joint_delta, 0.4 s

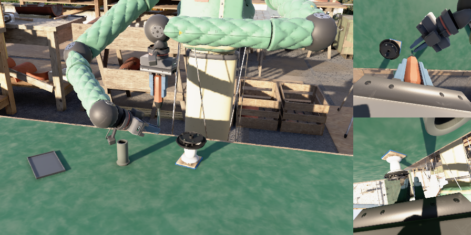R joints 49 34 -62 79 118 -95 82, 729 -117 129, -62 62 -48, -70 -71 0, 12. L joints 78 19 -87 99 78 -91 69, 718 -107 263, 0 0 -100, -20 -98 0, 29. Torso joints 793. Base. Camera 1753 144 668, -89 -16 -42, -19 98 3

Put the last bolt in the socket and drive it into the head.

R505504501492491495490500 L506504505507507493492471 B500500500
